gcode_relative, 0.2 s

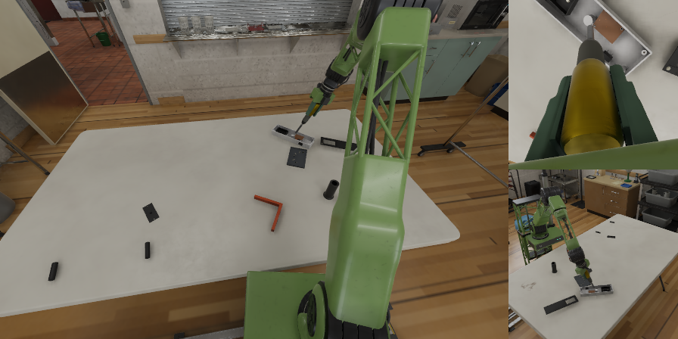R 932 -71 181, 1 32 -95, 33 -89 -30, 34. Base. Head 2 48. Camera 19 197 747, 67 2 -74, 3 -100 0

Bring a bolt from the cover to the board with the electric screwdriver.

G91 G1 X-2.9 Y-7.6 Z11.6 A-4.8 B3.7 C-7.1 S24.5
